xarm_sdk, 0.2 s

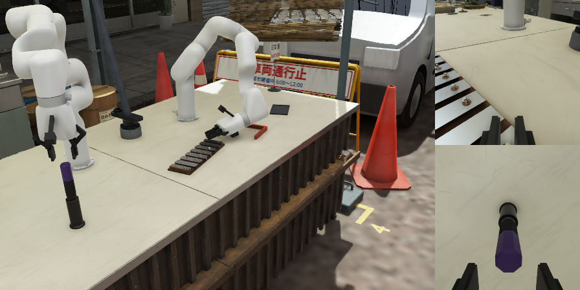R 435 -587 257, 0 0 -100, -68 -73 0, 54. L 375 156 45, -48 -83 -27, -87 50 0, 13. Camera 1492 -1143 757, -58 70 -41, 78 63 -3
right.set_servo_cartesian([435.1, -587.0, 257.2, -179.9, 0.2, -42.9])
right.set_gripper_position(512)
left.set_servo_cartesian([375.0, 155.9, 44.6, -179.9, -74.2, -120.2])
left.set_gripper_position(126)

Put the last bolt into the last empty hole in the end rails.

left.set_servo_cartesian([374.8, 157.9, 63.8, -183.4, -73.6, -116.4])
